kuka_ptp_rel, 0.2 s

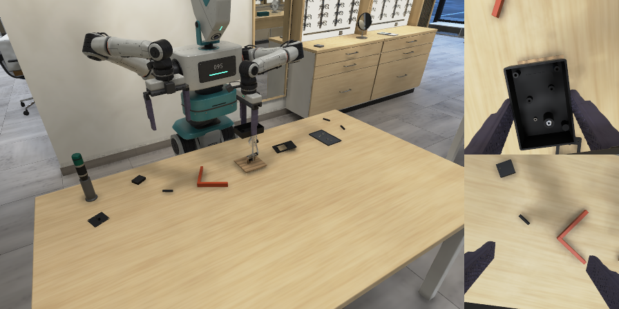R joints -14 123 29 110 -56 90 -147, 371 -349 311, 0 0 -100, 0 100 0, 128. L joints 104 10 -95 93 -76 87 -13, 411 -18 198, 0 0 -100, -100 9 0, 75. Torso joints 329. Base. Camera 1342 -708 784, -71 46 -53, 56 83 -3

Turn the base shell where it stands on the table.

R: PTP_REL {A1 -0.05, A2 0.03, A3 0.01, A4 -0.04, A5 0.01, A6 -0.02, A7 -0.02}
L: PTP_REL {A1 -0.27, A2 -0.02, A3 -0.22, A4 0.03, A5 -0.26, A6 -0.26, A7 0.01}
L: GRIP(65.0)
